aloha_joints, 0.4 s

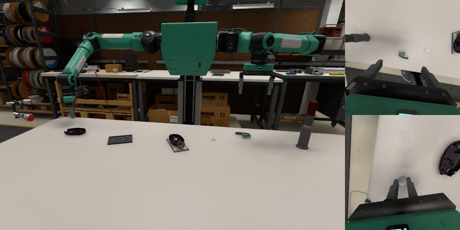R joints 35 93 -69 96 -91 55 -115, 381 -652 816, 0 0 -100, 87 49 0, 23. L joints 77 73 -79 129 -94 92 -124, 432 329 1002, 0 0 -100, 0 -100 0, 110. Torso joints 668. Base. Camera 1291 103 1170, -93 -16 -33, -17 99 0
[1.344, 1.266, -1.371, 2.253, -1.635, 1.598, -2.162, 1.00, 0.603, 1.630, -1.206, 1.680, -1.585, 0.964, -2.012, 0.21, 0.668, 0.000, 0.000, 0.000]

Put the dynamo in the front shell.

[1.344, 1.265, -1.371, 2.252, -1.635, 1.598, -2.162, 1.00, 0.635, 1.628, -1.130, 1.870, -1.679, 1.084, -1.461, 0.00, 0.668, 0.000, 0.000, 0.000]
